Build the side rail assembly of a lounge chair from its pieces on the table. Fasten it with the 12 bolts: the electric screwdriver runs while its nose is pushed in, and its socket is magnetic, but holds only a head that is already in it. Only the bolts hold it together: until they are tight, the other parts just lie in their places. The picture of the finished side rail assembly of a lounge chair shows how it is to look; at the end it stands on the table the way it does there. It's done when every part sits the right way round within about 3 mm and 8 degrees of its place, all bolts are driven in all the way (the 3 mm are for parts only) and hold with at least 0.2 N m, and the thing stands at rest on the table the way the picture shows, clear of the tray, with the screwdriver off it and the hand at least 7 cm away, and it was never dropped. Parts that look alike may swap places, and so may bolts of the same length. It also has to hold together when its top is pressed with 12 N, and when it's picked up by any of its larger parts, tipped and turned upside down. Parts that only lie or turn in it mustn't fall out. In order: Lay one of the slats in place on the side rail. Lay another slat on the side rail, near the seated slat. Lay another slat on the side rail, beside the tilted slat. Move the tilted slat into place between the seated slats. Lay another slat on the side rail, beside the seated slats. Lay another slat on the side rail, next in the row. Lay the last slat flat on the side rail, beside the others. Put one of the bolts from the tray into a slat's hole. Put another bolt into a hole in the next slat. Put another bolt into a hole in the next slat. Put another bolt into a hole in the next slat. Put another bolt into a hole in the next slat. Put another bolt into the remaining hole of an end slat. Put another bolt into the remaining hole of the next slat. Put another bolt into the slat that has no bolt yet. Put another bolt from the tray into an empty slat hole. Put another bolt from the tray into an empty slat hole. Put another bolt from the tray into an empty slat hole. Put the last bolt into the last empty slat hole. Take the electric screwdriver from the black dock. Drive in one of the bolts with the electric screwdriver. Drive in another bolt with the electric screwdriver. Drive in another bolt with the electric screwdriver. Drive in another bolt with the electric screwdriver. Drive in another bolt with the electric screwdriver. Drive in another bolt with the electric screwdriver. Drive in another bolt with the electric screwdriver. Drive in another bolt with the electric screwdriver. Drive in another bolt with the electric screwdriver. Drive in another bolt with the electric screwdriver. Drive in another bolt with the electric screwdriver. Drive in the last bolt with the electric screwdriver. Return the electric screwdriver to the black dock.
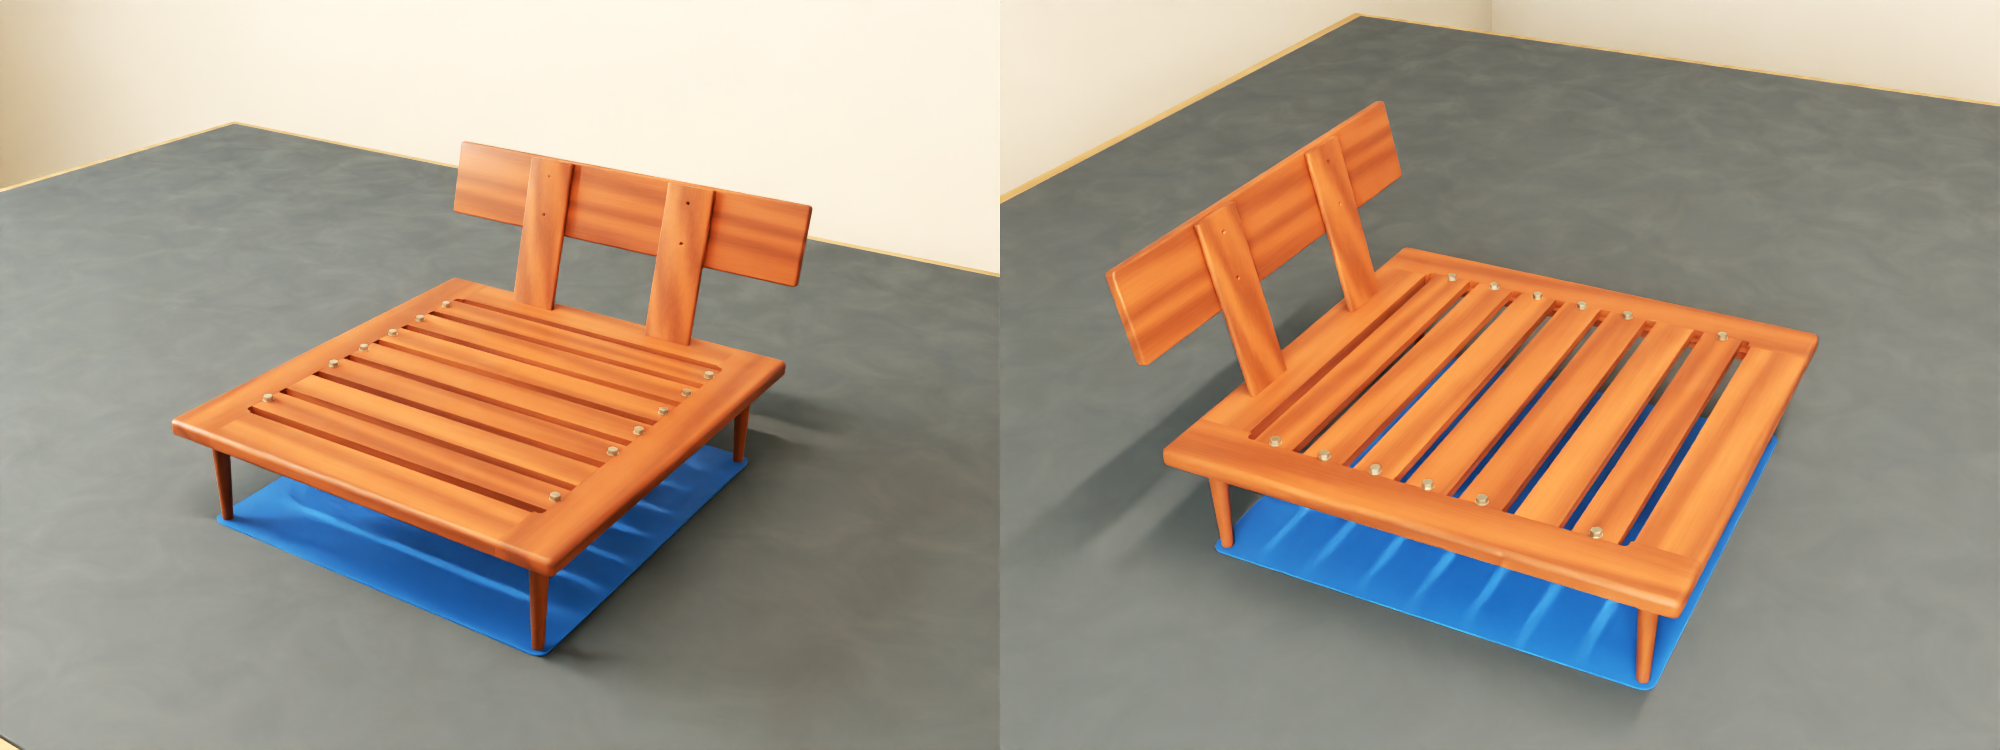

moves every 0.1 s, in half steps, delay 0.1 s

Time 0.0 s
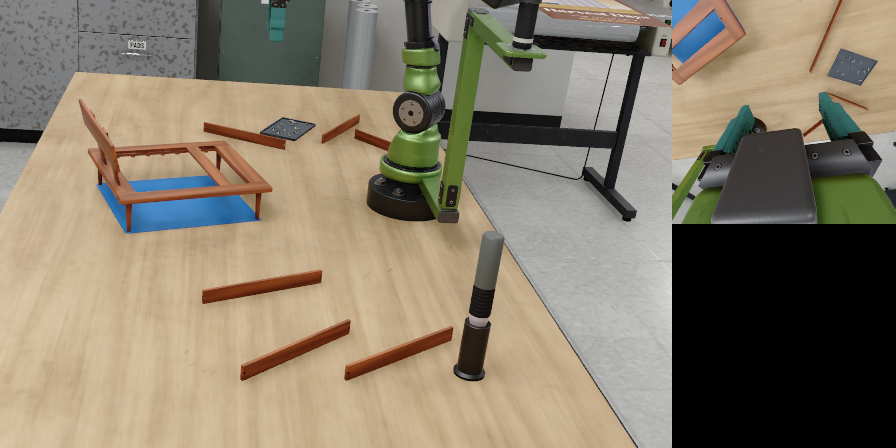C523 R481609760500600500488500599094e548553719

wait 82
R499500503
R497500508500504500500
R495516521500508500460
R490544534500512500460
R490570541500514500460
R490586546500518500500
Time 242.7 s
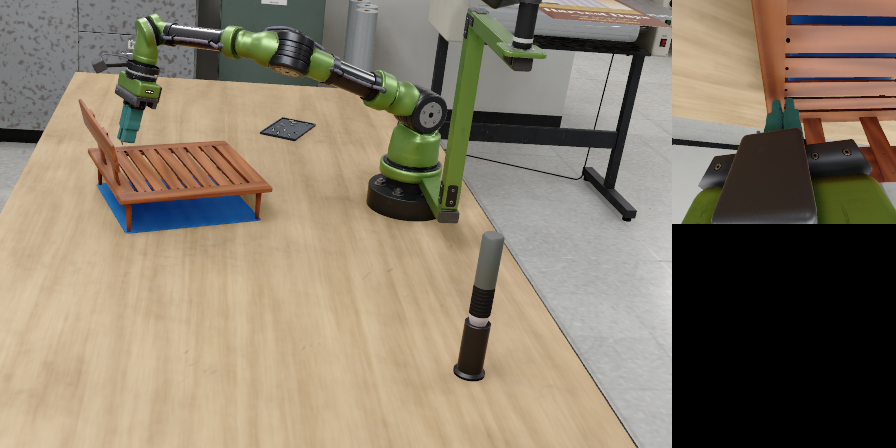C523 R411660706481597486560500420006e493601683

hold
hold
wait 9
R494502496
R487506493
R489506492
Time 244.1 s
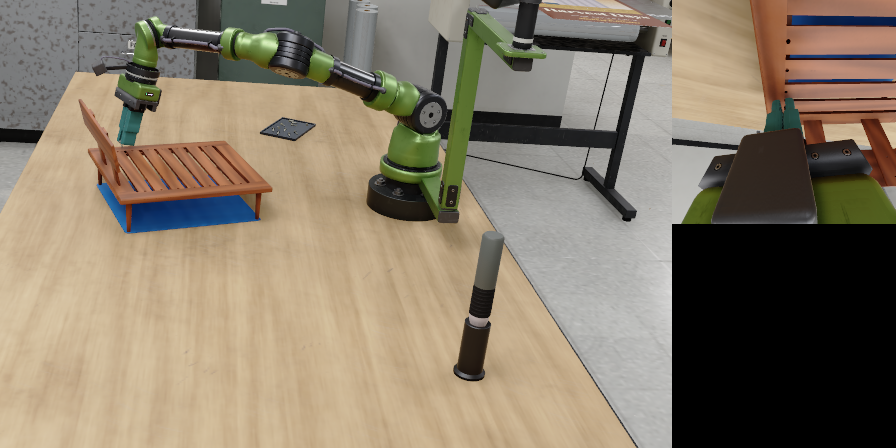C523 R410661706481597486560501420006e493602684

R495504494
R496504497
R498504496
R499504498
hold
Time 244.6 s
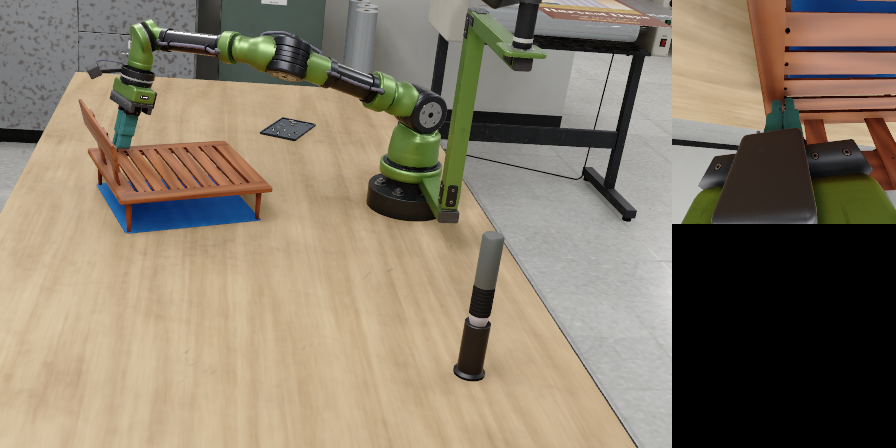C523 R409662705481597486560500420006e492603684

R500504500
R500504500
R501504502
R501504502
hold
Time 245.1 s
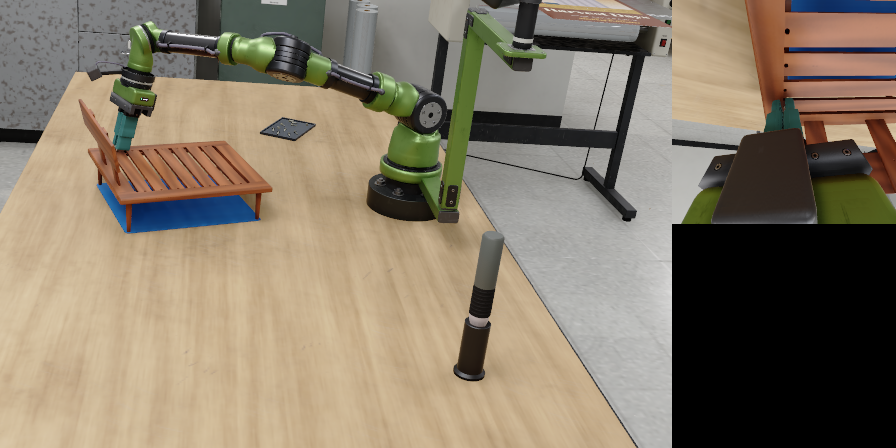C523 R409663705481597486560500420006e492603684

hold
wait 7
R498500501500500500515
R498500501500500500505
hold
hold
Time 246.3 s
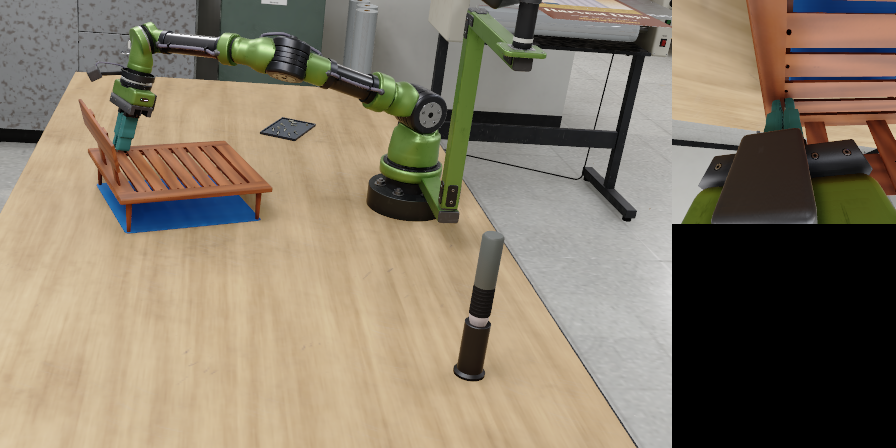C523 R409663705481597486560500420016e492603684

hold
hold
hold
hold
hold
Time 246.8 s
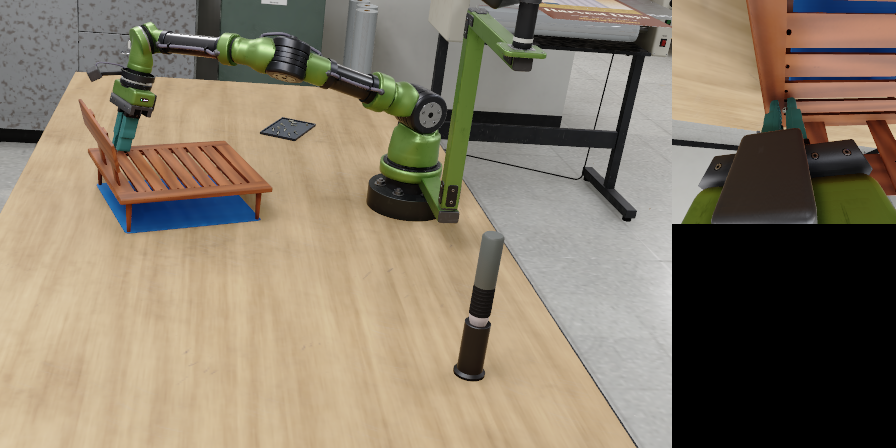C523 R409663705481597486560500420011e492603684

hold
hold
hold
hold
hold
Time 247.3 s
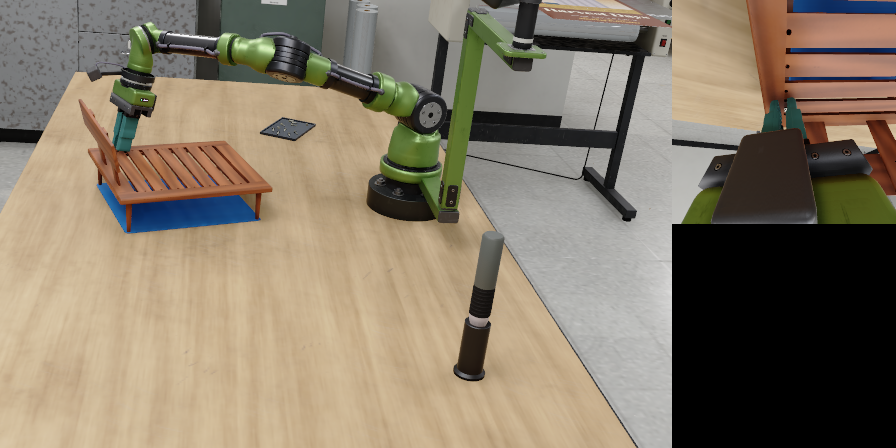C523 R409663705481597486560500420011e492603684

hold
hold
hold
hold
hold
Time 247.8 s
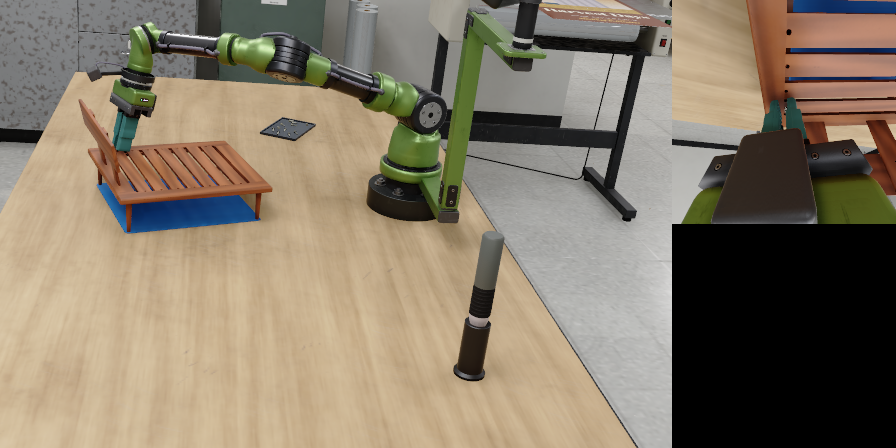C523 R409663705481597486560500420011e492603684

hold
hold
hold
hold
hold
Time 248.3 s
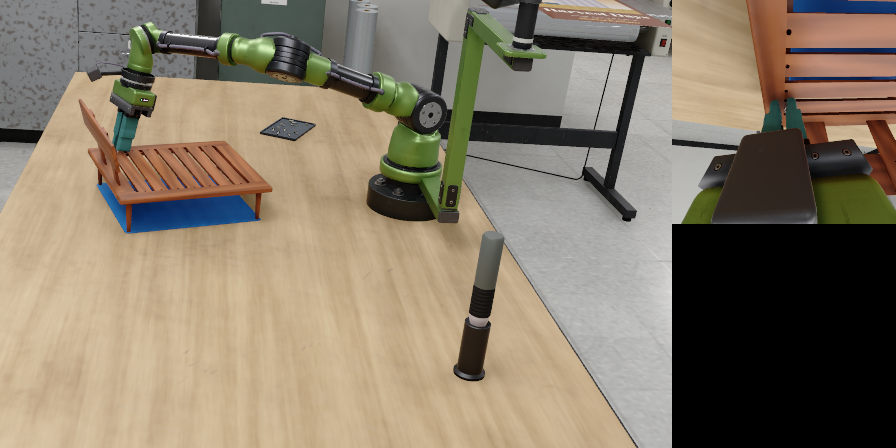C523 R409663705481597486560500420011e492603684

hold
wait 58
R500494500
R503480501502502499500
R508466512503502496500
R523460531505502493500
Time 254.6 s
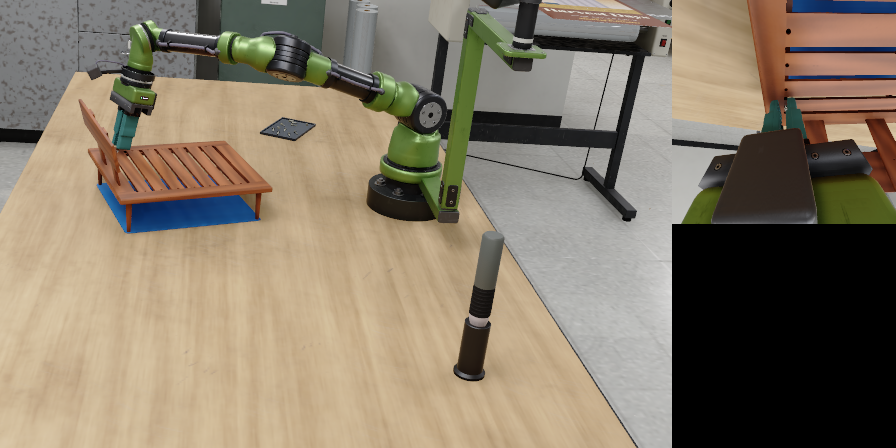C523 R410660705482597487559501420011e493601685

R537464555508506489504
R550474576509508487500
R558484587510508484500
R563490589511506483500e500488513
R562496587511506483504
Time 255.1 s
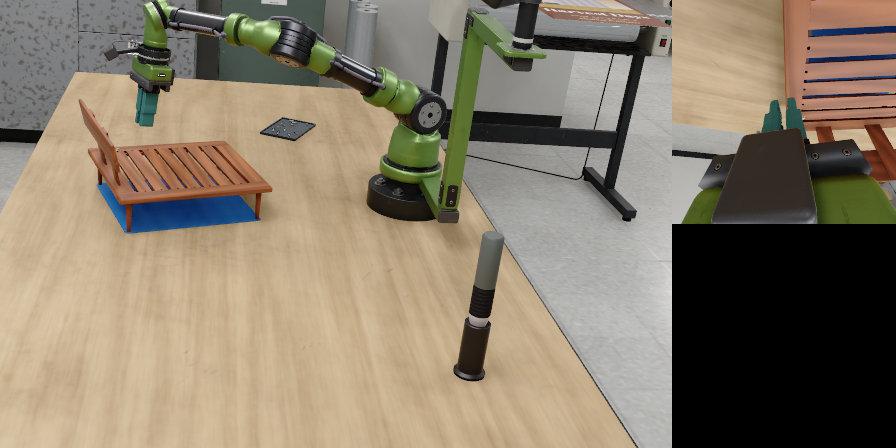C523 R422653724492600496555501416014e494595688

R557498585511508481497
R554500585512510480500
R557502585512508480500
R560502591511508481500
R559500593510508479500
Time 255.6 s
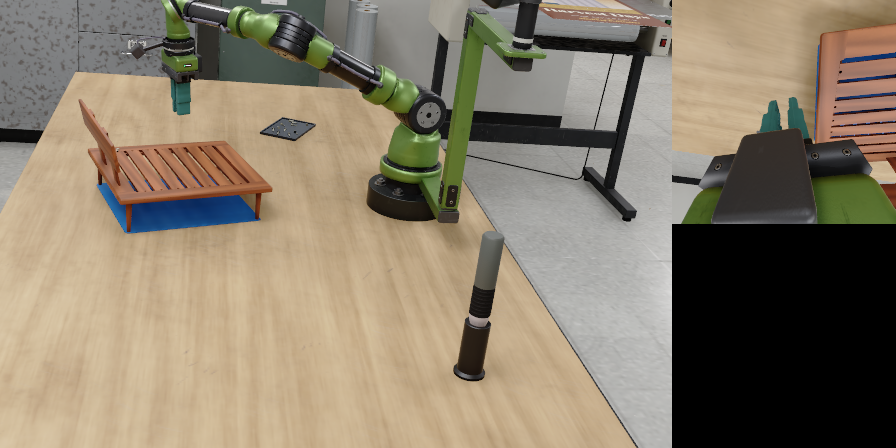C523 R438652747510599506549501413015e492594696

R560500591510508479500
R561502588510508479500
R561502585510510479500
R557500585510510479500e485522541
R554502585510508479500
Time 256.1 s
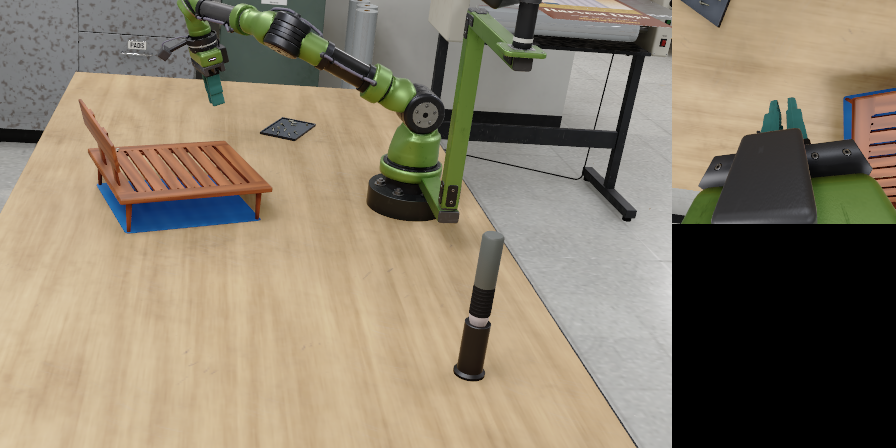C523 R454653772529595513541500409012e489598708

R556504584510508479500
R559506585510508479500
R561508585508508480500
R561508584508508480500
R559508585508508480500
